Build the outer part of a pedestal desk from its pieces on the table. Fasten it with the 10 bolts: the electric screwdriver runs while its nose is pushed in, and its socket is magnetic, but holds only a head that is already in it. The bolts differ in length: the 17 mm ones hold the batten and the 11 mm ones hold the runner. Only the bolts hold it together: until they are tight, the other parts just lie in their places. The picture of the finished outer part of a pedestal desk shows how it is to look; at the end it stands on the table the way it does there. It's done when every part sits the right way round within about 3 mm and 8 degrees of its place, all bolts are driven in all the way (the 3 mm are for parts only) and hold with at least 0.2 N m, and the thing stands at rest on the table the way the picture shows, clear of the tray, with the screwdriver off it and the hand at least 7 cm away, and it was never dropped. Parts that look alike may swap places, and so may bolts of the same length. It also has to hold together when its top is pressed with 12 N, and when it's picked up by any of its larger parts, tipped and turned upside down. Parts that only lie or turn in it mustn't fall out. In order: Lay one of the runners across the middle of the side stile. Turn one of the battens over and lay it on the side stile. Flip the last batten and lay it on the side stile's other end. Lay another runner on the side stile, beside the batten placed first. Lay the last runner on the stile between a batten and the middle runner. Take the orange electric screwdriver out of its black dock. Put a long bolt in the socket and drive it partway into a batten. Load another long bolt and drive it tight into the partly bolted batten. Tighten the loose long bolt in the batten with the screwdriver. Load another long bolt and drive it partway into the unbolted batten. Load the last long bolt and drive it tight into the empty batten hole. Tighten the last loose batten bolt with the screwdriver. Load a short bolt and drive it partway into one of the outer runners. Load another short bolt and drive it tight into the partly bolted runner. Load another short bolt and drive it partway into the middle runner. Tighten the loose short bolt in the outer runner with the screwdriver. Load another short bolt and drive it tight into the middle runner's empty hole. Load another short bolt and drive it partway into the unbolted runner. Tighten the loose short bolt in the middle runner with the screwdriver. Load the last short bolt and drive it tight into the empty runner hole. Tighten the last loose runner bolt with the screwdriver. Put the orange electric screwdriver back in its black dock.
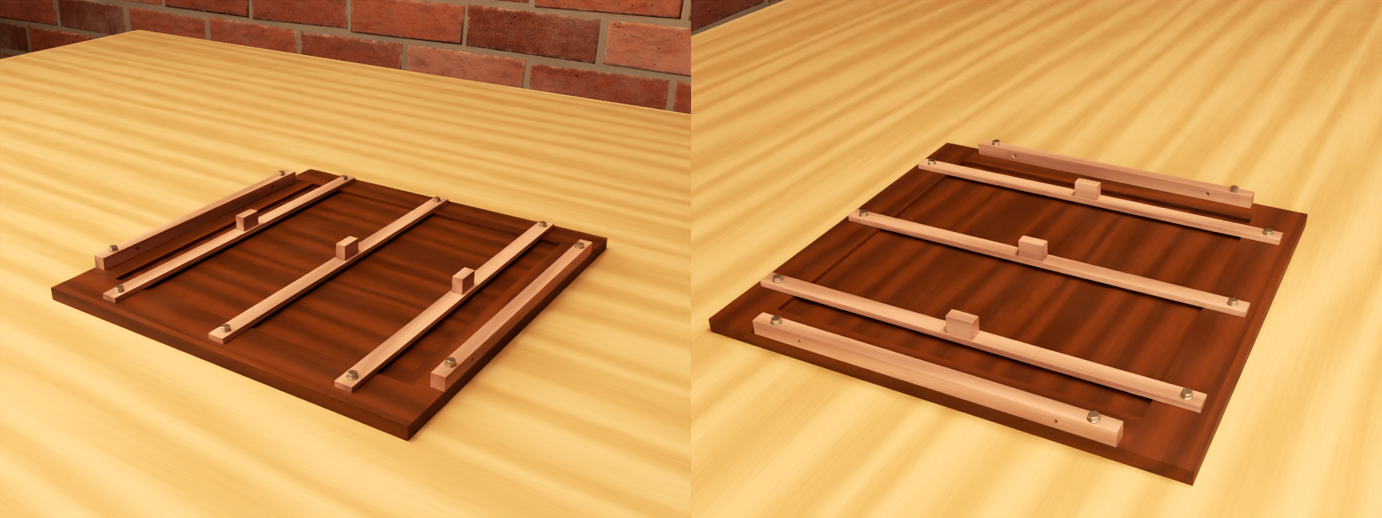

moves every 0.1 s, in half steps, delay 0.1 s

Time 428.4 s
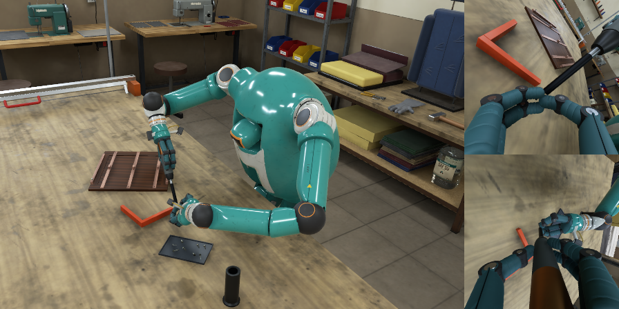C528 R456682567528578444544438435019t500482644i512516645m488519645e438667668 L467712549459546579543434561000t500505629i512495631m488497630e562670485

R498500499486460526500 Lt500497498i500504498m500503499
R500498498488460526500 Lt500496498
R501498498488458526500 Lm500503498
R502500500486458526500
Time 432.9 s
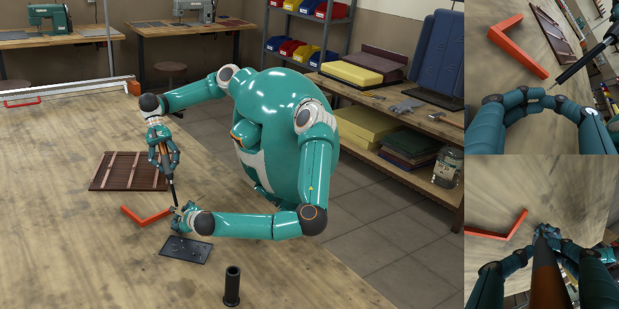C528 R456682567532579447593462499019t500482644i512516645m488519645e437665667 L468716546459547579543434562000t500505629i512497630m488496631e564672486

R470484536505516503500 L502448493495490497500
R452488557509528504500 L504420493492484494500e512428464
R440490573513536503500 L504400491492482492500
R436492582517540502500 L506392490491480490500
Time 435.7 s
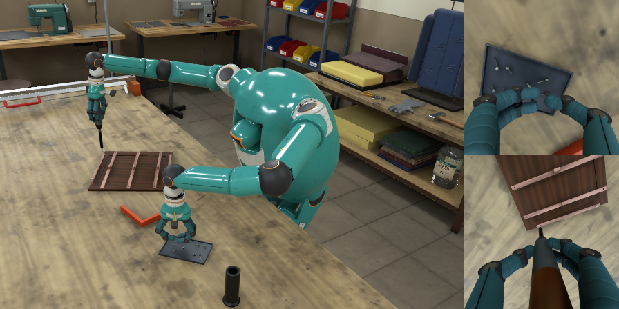C528 R375676654498600496477496403018t500482644i512516645m488520645e438636695 L469716512501600501400501499007t500513629i512489630m488488630e536640484

hold
hold
hold
hold
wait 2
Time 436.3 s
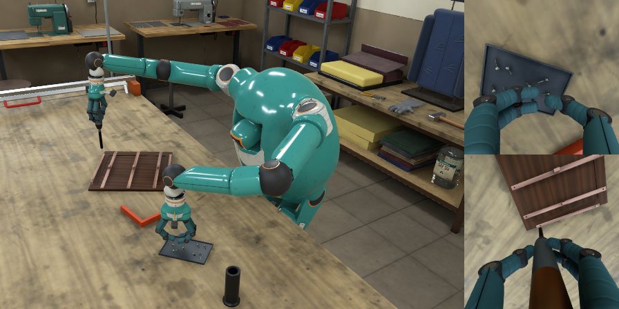C528 R375676654498600496478496403018t500482644i512516645m488520645e438636695 L469716512500600501400500499007t500513629i512489630m488488630e536639484

hold
hold
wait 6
Ri500482493
hold
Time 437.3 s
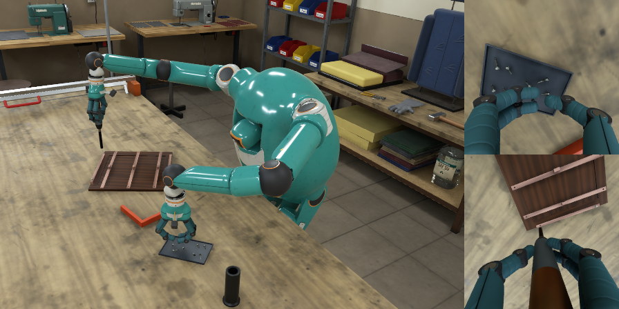C528 R375676654498600496478496403018t500482644i512516645m488520645e438636695 L469716512500600501400500499007t500513629i512489630m488488630e536639484

hold
hold
hold
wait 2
R501502498
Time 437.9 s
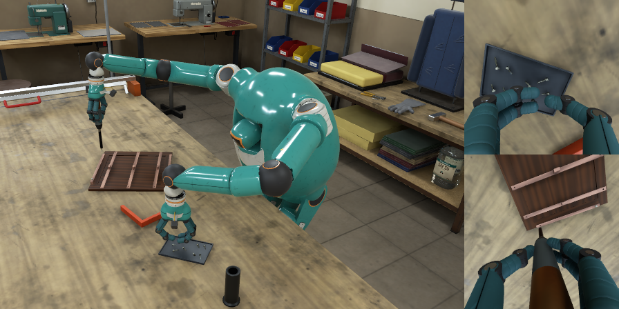C528 R375676654498600496478496403018t500482644i512516645m488520645e438636695 L469716512500600501400500500007t500513629i512489630m488488630e536639484

R503508495
R501512496
R500512500
R500508502
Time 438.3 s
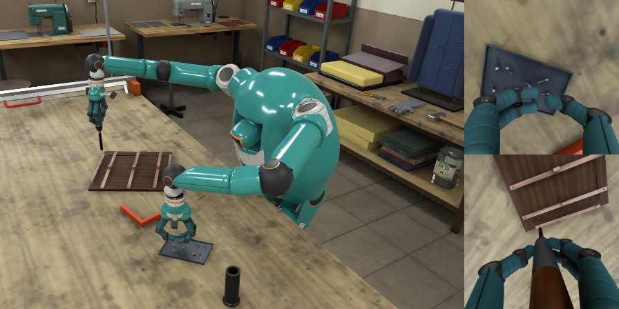C528 R375678653498600496478496403018t500482644i512516645m488520645e438637694 L469716512500600501400500500007t500513629i512489630m488488630e536639484

R500502500
hold
hold
hold
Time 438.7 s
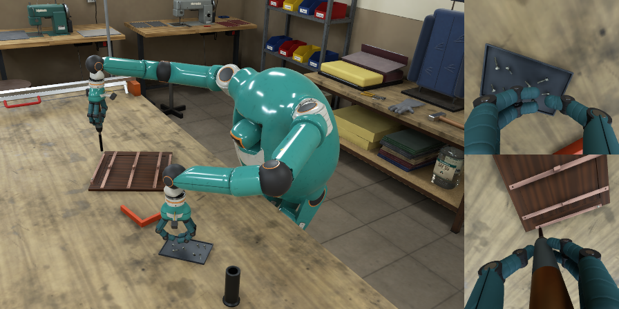C528 R375679653498600496478496403018t500482644i512516645m488520645e438637695 L469716512500600501400500500007t500513629i512489630m488488630e536639484

hold
hold
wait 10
R502500500
hold
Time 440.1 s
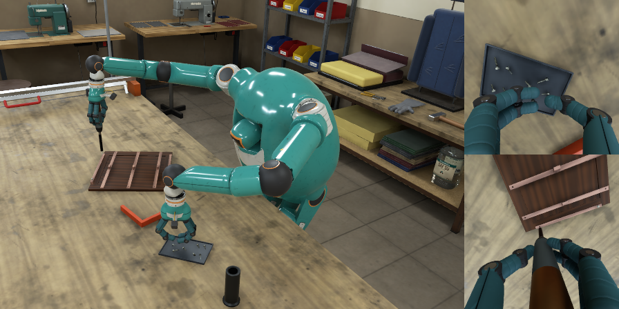C528 R375679653498600496478496403018t500482644i512516645m488520645e438637695 L469716512500600501400500500007t500513629i512489630m488488630e536639484

R502502500
hold
R500502500
hold
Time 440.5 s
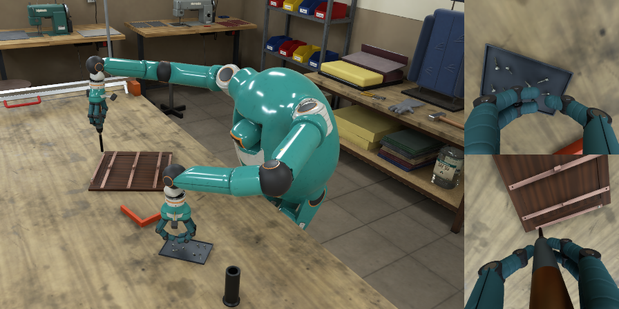C528 R376680653498600496477496403018t500482644i512516645m488520645e438637695 L469716512500600501400500500007t500513629i512489630m488488630e536639484

hold
hold
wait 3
R500500498
R498500499
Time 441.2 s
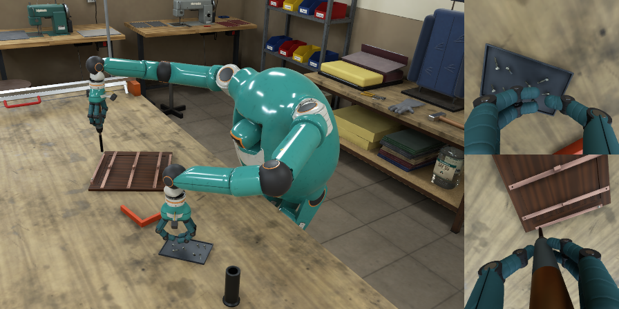C528 R376680653498600496478496403018t500482644i512516645m488520645e438637695 L469716512500600501400500499007t500513629i512489630m488488630e536639484

R498500499m500475489
R501500498
R504500499
R503500503
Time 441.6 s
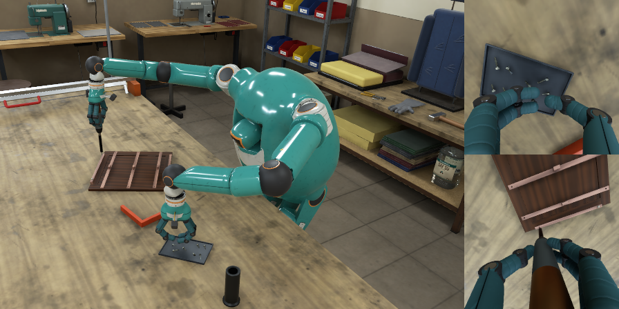C528 R376680652498600496478496403018t500482644i512516645m488520645e438638694 L469716512500600501400500500007t500513629i512489630m488488630e536639484

R501500504
R499498502
R496498501
R498500499
